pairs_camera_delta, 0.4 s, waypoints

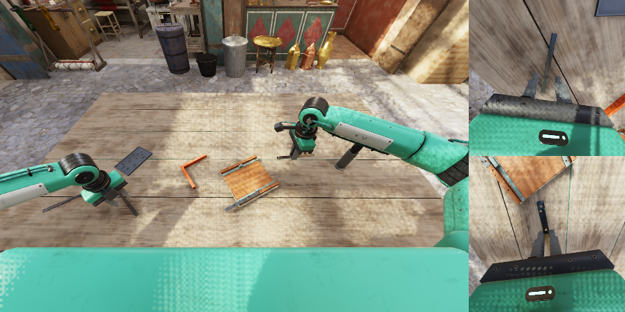R 238 -3 654, 0 62 79, -10 -78 61, 11. L -426 164 616, 1 61 79, 65 -60 46, 34. Base. Head 0 52. Camera 637, 0 -61 -79

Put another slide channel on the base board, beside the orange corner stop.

R: position x=-135 y=-19 z=+53 rotation rx=+0.5 ry=-11.8 rz=-15.2 grip=-11 | L: position x=-1 y=+4 z=+4 rotation rx=+0.0 ry=-0.1 rz=+0.1 | base forward=+0 left=+0 turn_left=+0.0 | head pan=+0.1 tilt=+0.0
